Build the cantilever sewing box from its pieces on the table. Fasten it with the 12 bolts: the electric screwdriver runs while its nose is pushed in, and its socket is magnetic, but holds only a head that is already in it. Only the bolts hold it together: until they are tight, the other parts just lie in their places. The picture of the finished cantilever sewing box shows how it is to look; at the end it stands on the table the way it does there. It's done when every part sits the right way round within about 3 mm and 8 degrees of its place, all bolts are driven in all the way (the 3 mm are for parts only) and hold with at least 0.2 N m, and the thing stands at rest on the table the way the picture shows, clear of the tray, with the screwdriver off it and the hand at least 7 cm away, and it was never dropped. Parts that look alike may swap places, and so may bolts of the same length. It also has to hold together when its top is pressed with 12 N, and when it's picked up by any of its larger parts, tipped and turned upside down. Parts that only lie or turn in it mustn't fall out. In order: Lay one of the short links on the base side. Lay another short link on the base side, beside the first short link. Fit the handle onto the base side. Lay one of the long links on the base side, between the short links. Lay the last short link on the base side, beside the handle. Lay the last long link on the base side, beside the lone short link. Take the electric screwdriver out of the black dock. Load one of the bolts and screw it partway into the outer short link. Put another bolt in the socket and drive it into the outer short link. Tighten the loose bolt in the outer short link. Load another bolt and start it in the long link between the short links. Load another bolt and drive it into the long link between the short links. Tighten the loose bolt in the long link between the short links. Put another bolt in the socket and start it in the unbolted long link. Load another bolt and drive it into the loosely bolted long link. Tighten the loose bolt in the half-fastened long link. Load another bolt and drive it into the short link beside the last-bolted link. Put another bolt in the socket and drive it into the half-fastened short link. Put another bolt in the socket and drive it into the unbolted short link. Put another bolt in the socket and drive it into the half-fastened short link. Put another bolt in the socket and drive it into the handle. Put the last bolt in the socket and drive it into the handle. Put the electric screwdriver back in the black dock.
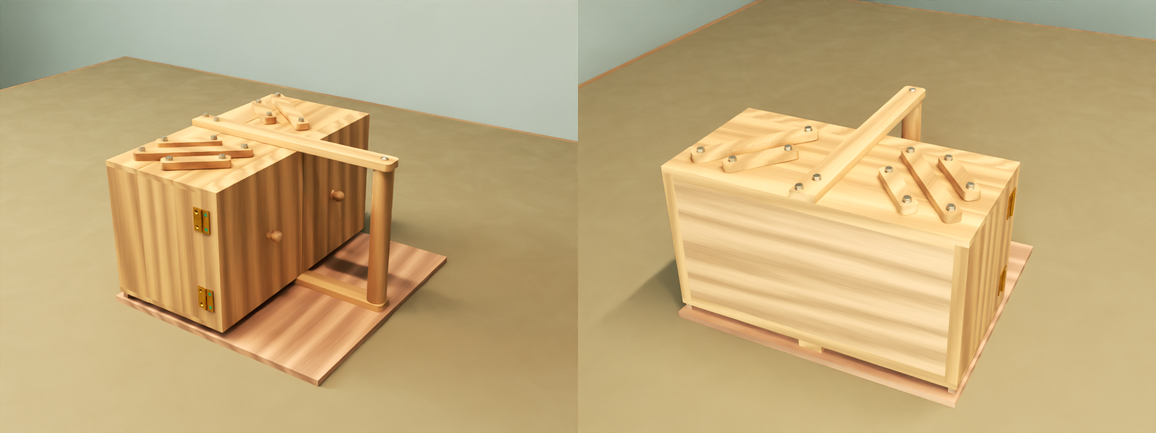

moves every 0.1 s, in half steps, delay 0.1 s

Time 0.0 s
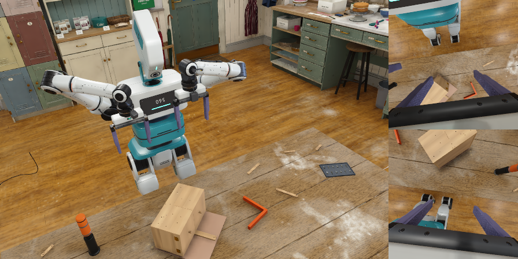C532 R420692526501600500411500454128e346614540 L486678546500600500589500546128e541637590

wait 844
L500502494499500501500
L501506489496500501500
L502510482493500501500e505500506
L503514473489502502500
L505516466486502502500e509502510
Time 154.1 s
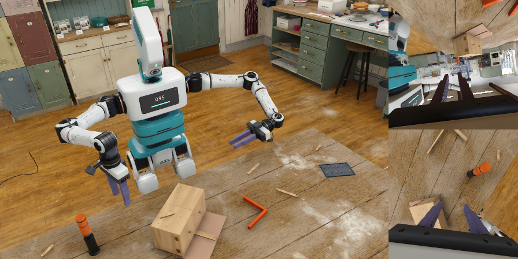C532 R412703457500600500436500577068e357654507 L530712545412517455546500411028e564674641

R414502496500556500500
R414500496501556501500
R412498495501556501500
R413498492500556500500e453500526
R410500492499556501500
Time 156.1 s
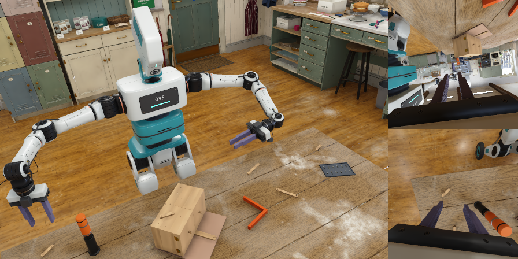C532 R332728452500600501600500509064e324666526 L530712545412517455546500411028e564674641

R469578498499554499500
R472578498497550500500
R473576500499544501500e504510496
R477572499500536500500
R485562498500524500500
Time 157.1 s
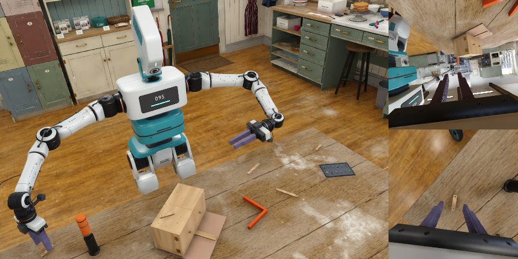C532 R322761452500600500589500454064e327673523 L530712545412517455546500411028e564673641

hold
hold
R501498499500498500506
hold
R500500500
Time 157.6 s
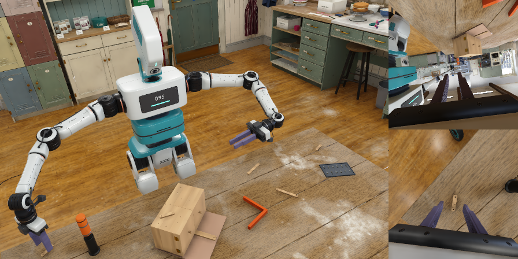C532 R322761451500600500589500455060e327673523 L530712545412517455546500411028e564673641

hold
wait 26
R500500500500502500481
R500504500
R501510499
R501512499
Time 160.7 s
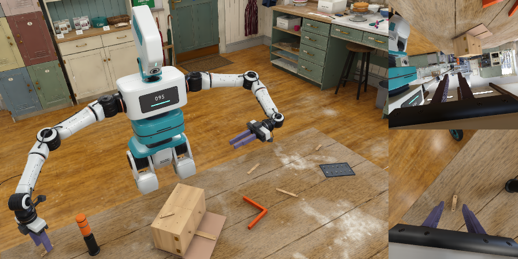C532 R322763451500600500589500454041e328674523 L530712545412517455546500411028e564673641

R503510500
R501510501
R500512500
R501512499500500500491
R501510499
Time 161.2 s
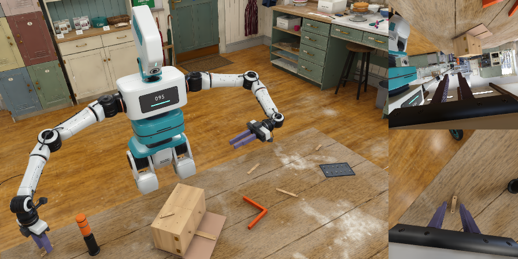C532 R323766451500600500589500454041e329675522 L530712544412517455546500411028e564673641

R500510500
R500512500
R501512499
R501512499
R500510500
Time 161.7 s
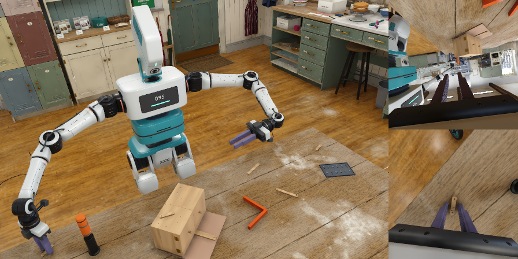C532 R323769451500600500589500454032e330676521 L530712545412517455546500411028e564673641

R500508500
R500506500
R500508500
R500502500
hold
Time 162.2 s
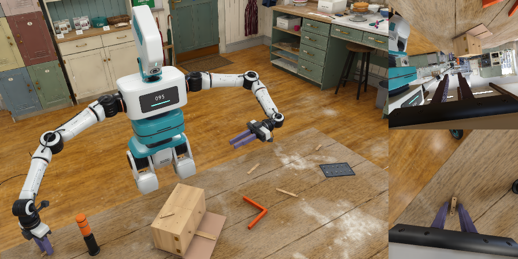C532 R323769451500600500589500454032e330677521 L530712545412517455546500411028e564673641

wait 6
R500502500500500500468
hold
hold
hold
hold
hold
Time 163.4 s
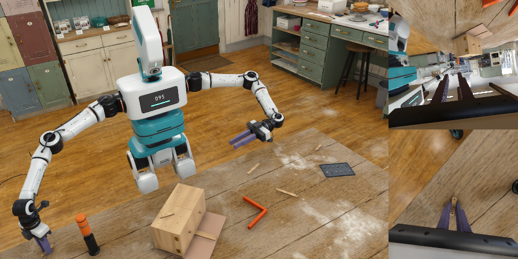C532 R323769451500600500589500454013e330677521 L530712545412517455546500411028e564673641

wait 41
R500498500 L499498499500500500506
R499482499 L485492495492502497500
R500460500 L469482490483504493518
R515444508502494493500 L453472483475508487500
R536438519505488488500 L439462477466510482526
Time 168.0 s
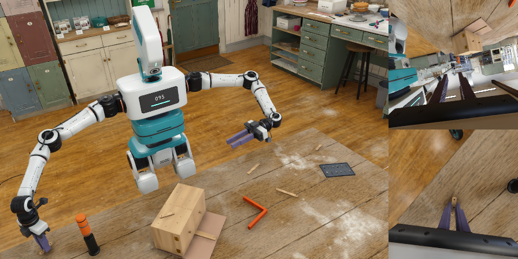C532 R324762452502600500590499456013e327674523 L524708542412517456542487410046e564673641

R561446529508482482500 L429456472460510482500
R584456537508476476500 L427454472458510483511
R594462542509472471500 L427456472458512483500
R597466545507472469500 L428460470461510484508
R598468547506472468500 L432464472465508485500
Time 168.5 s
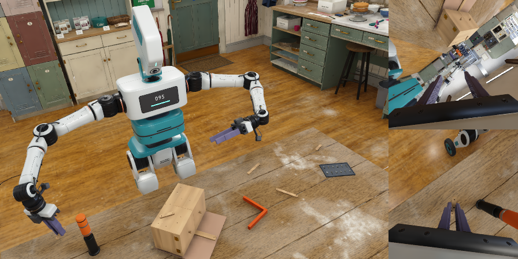C532 R346750462522597509595480476013e322670529 L504696534410516459527448419078e565673636

R598466547505472466500 L436470474471508488505
R598466544505474466500 L442482477476506492500e499496469
R598464541502474466500 L447488480485502495500
R598462541499474466500 L454496482492500497500
R598460544499476466500 L461502484
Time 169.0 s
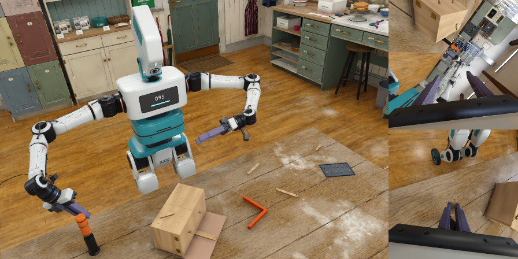C532 R372740474547586520588452500013e319670531 L488691527410516460519431430083e564672628

R597462545499476466500 L470504487
R594460545498478464500 L481502490
R595460544496480463500 L490502495
R595460544494480463500
R594460542491480463500
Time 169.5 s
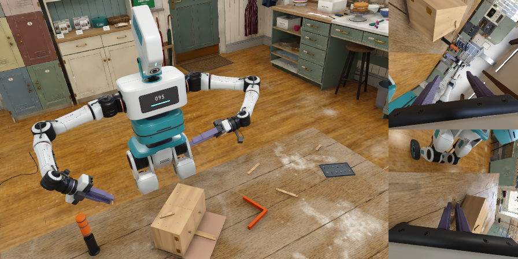C532 R399729486567568529566427519013e319670532 L483692525410516460519431430083e564673625

R591458542491482463500
R591458542491484463500e506500492
R590458543491484463500
R592458544490486461500
R592460544490488461500
